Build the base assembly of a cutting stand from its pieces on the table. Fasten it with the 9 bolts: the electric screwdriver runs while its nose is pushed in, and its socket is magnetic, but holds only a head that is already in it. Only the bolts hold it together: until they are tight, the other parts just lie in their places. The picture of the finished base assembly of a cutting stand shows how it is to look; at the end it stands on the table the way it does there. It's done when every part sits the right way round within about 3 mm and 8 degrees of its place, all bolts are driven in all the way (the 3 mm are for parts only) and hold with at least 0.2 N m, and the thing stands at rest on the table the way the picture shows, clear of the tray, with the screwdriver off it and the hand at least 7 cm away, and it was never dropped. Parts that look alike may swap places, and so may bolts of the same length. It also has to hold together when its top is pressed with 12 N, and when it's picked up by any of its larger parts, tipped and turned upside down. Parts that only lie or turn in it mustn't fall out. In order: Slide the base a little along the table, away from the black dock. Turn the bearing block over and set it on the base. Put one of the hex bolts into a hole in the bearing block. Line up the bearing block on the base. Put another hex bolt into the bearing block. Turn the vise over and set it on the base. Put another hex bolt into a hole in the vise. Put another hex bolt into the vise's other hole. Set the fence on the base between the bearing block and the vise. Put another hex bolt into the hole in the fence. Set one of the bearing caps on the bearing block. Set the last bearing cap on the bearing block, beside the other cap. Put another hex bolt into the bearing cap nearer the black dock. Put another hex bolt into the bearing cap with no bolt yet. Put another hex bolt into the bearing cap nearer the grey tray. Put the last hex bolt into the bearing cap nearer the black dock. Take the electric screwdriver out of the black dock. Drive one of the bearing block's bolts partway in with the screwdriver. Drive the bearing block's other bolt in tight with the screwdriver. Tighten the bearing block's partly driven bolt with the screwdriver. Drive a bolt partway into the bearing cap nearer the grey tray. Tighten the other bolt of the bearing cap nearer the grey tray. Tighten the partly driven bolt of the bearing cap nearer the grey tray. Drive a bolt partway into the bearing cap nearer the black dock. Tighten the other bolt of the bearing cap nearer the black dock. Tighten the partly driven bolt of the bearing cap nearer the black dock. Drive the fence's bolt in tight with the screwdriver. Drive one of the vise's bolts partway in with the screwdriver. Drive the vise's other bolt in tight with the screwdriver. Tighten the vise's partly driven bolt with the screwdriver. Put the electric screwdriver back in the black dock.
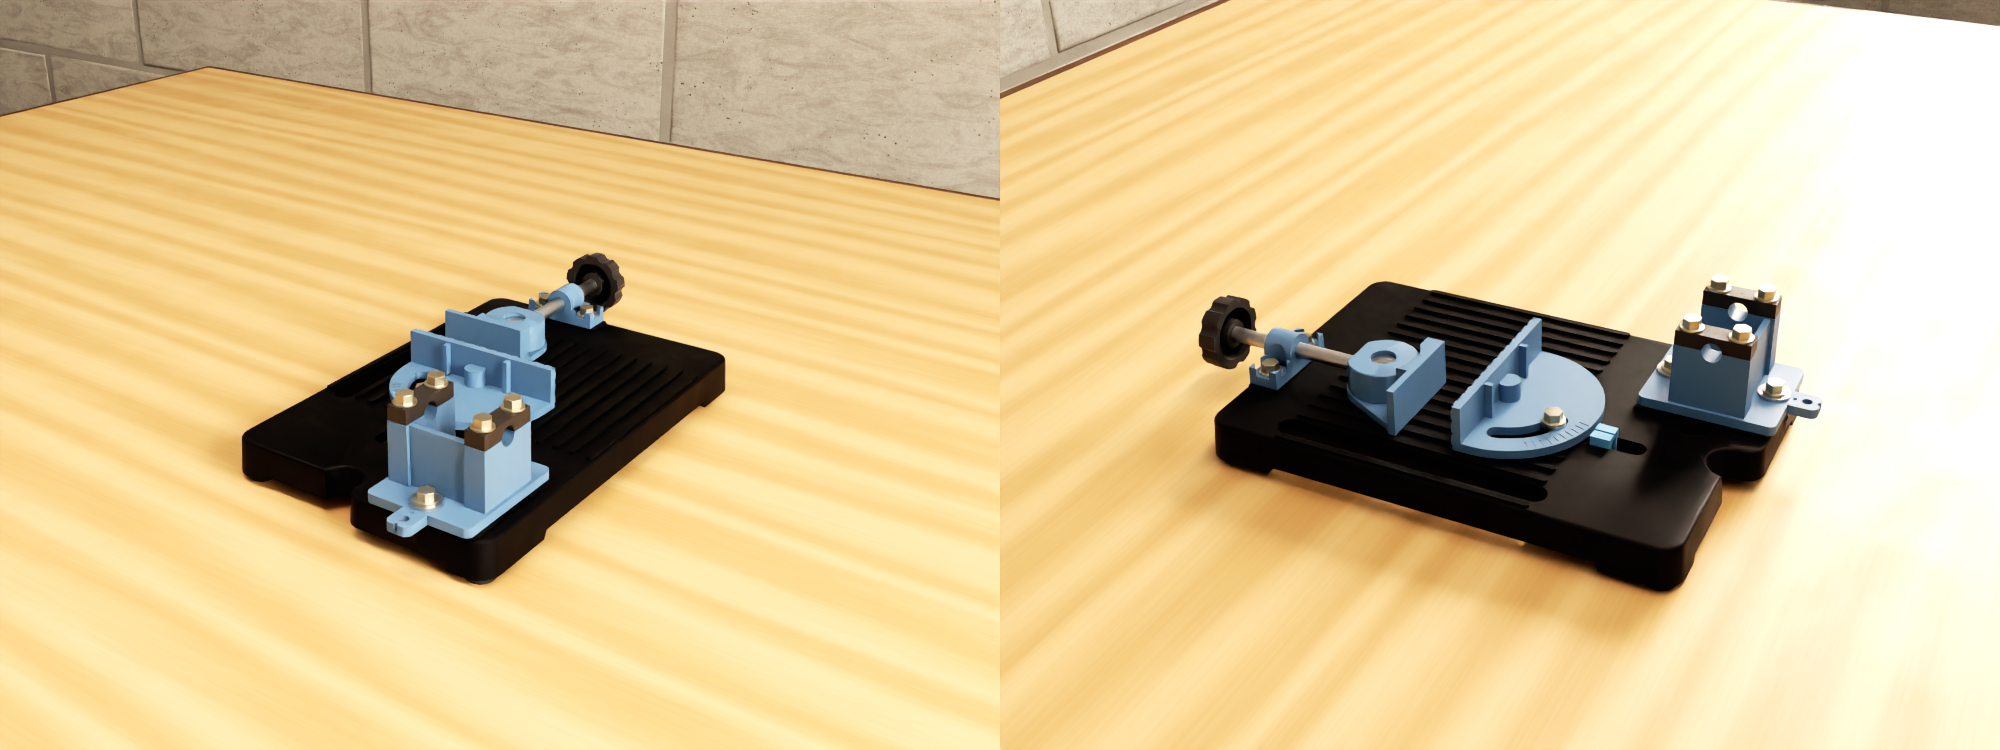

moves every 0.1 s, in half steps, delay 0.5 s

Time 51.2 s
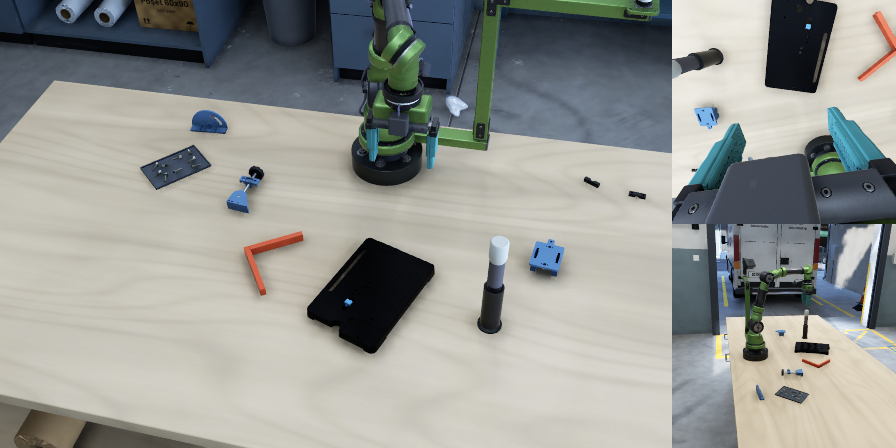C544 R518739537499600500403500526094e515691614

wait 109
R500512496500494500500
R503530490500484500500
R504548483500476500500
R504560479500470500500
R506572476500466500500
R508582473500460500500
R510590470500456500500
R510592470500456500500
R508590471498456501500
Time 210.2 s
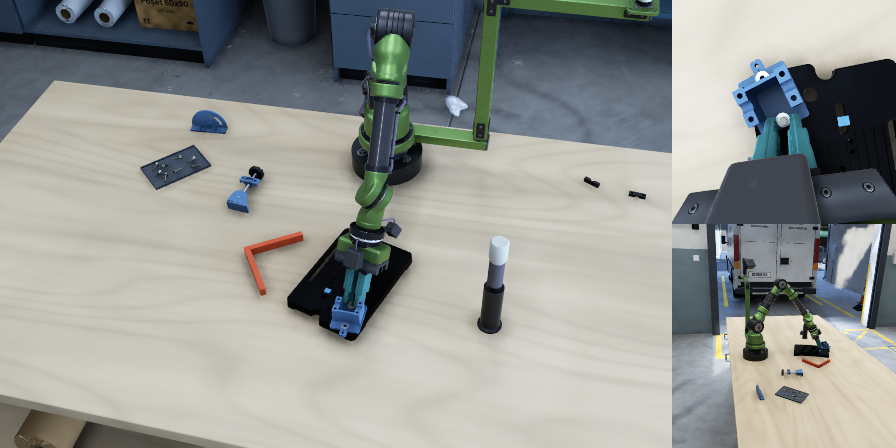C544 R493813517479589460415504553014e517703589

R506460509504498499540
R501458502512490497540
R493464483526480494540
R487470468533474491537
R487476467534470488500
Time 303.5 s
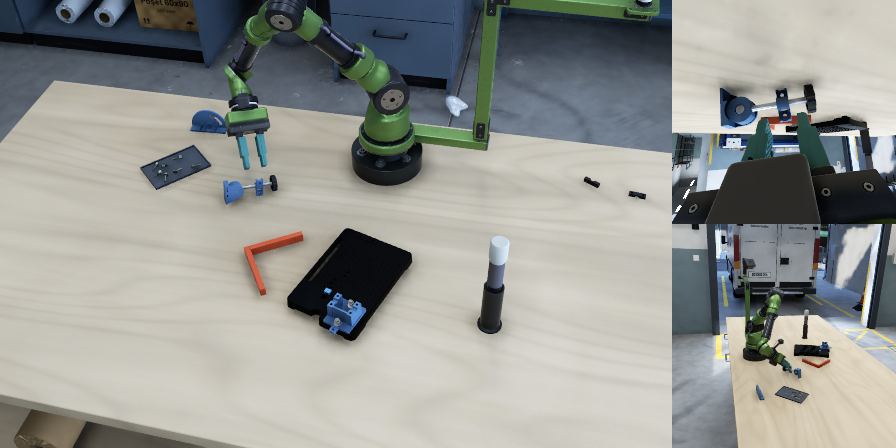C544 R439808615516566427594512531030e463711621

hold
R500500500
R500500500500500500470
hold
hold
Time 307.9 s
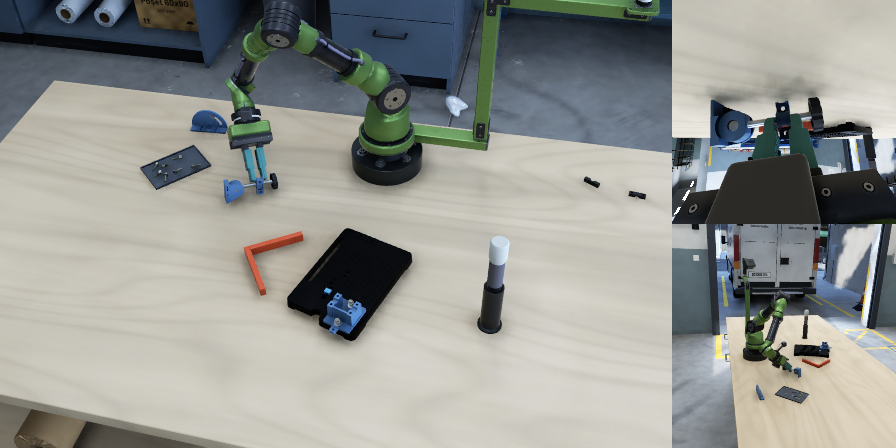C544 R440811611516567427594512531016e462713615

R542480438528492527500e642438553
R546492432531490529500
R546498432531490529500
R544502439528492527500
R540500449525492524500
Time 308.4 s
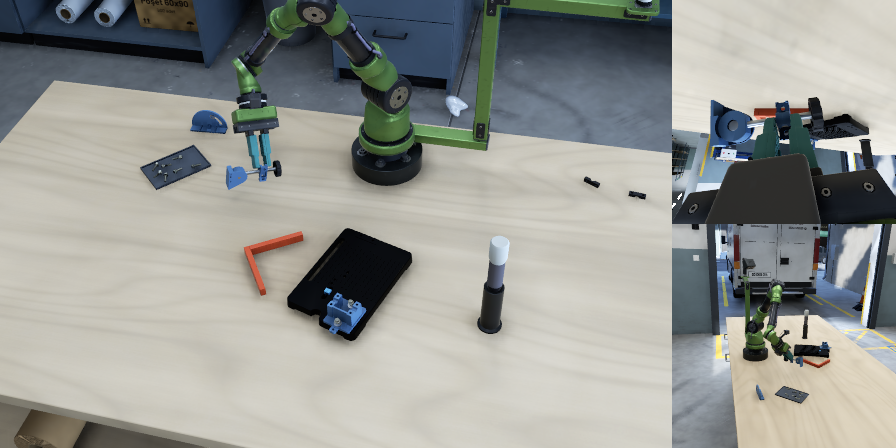C544 R444798606509577437592519536016e481700614

R540498454524492523500
R541498458525494520500
R544498461525494520500
R551500460527492519500
R560500456532490521500
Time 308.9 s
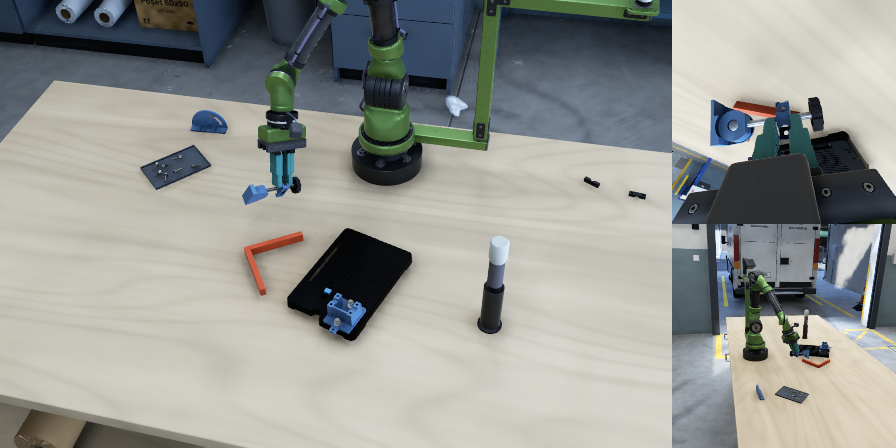C544 R458797587490593464580529552015e511689637

R570498455538490524500
R575496457538490526500
R578496462538490526500
R581496470539490523500
R580500474540490518500
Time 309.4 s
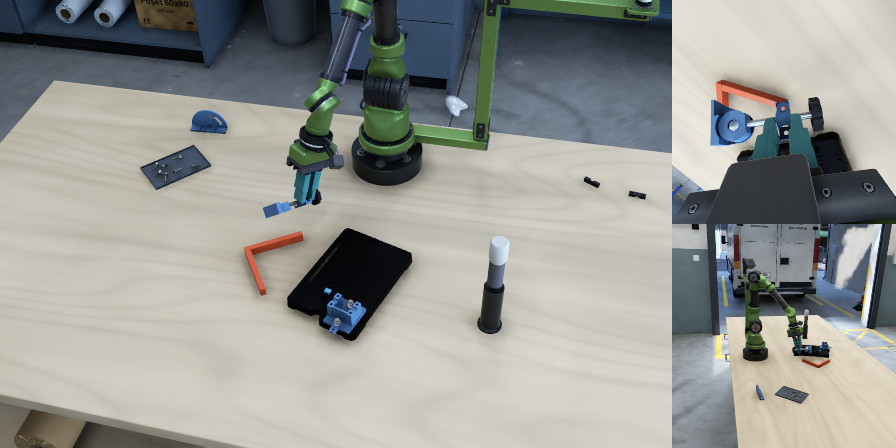C544 R471797575473596488569528567015e514689632

R572512480536492516500
R556526484531494513500
R537538490524494512500
R522542495518496508500
R510536498510498504500
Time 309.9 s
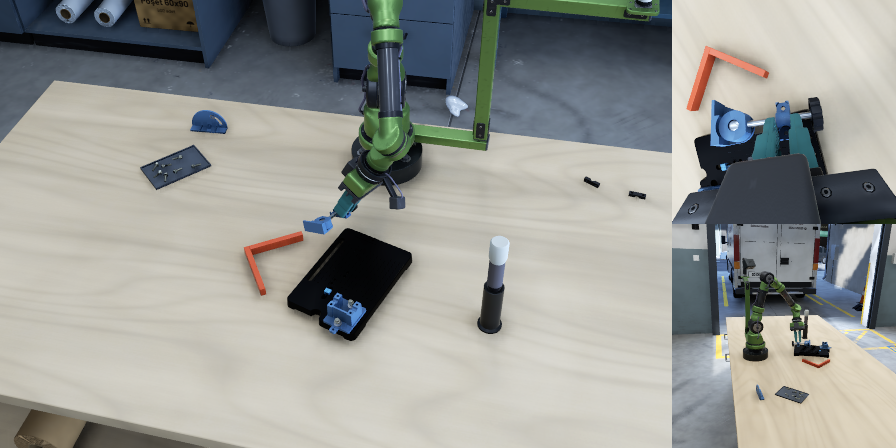C544 R491796566454587516558516580015e514691615

R504528499505498502500
R502514499503500501500
hold
R500498500
hold
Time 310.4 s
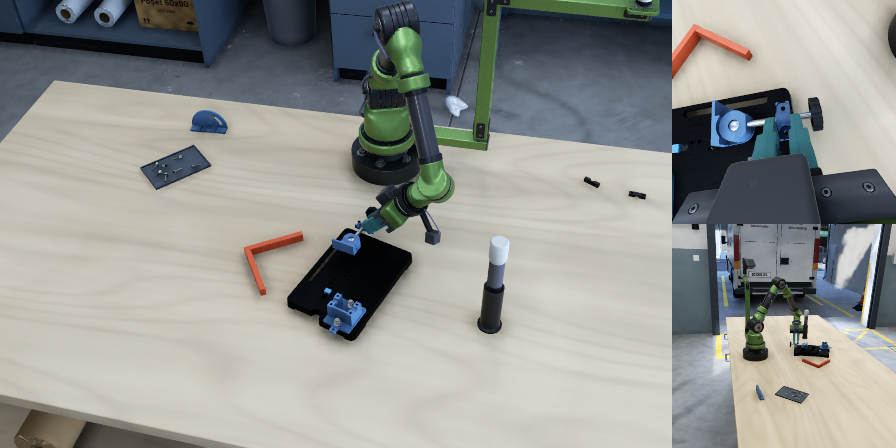C544 R503805563444575534553501585015e519701592

hold
hold
R500500500501500502500
hold
R500498500
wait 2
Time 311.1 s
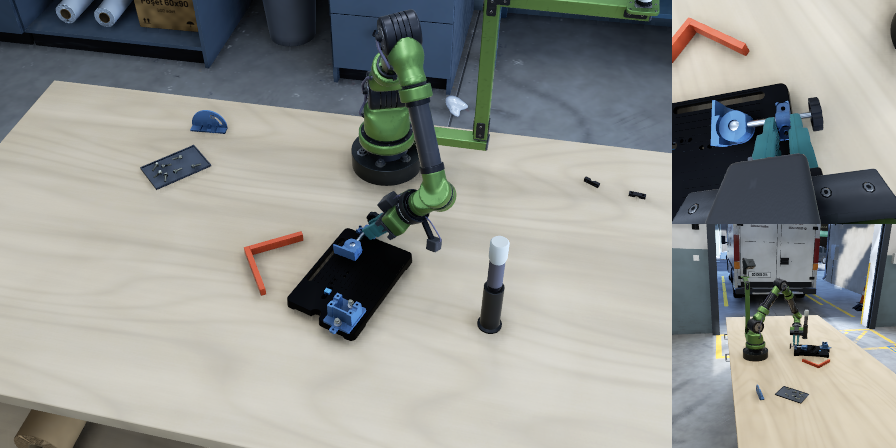C544 R503808563443574535553500585015e520704588

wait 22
R500502500501500502500
R500506500500498506500
R500506500501498508500
R500506500500498506500
R499506498
R500506500
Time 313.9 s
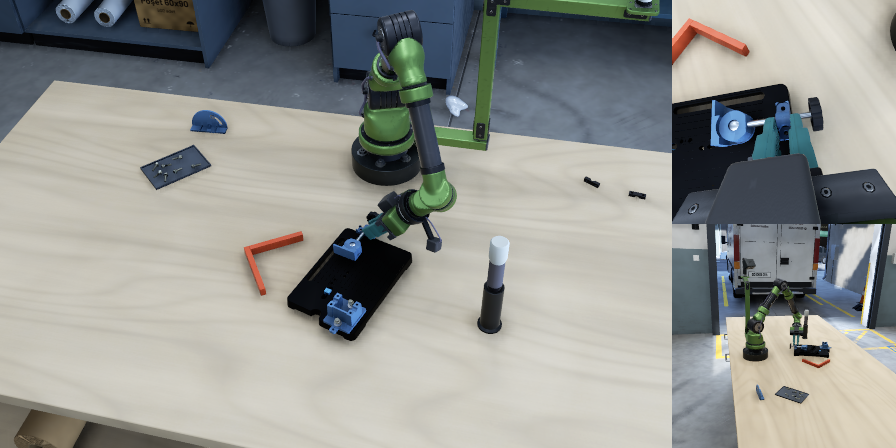C544 R503808563443574535553500585015e520704588

R500506500
R500506500
R500504500
R500504500
R500504500
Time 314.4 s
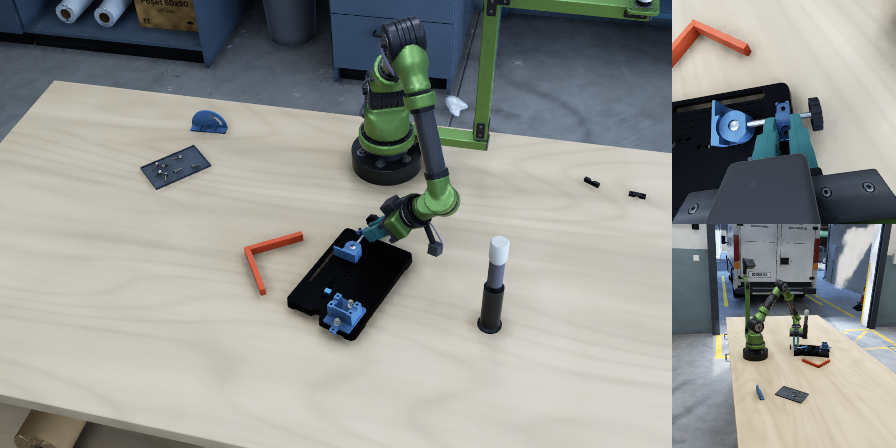C544 R503810562439571535551502586015e521706585

R500498500
hold
R500500500
hold
hold
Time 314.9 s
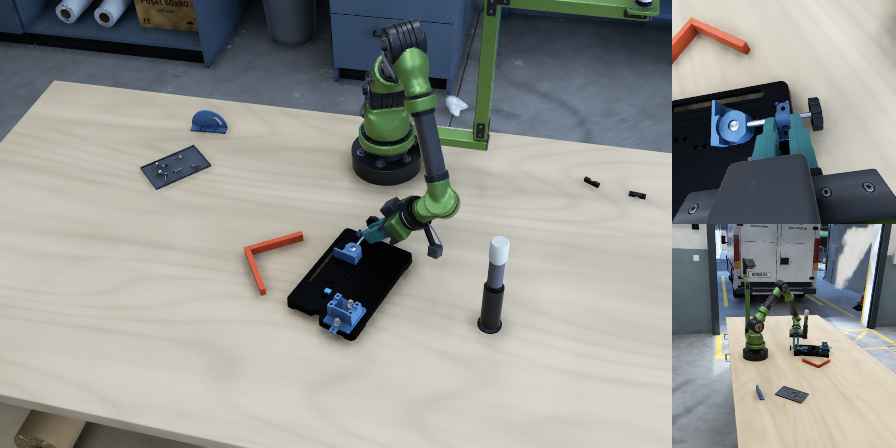C544 R503811563439571535551502586015e522707584

hold
hold
hold
hold
hold
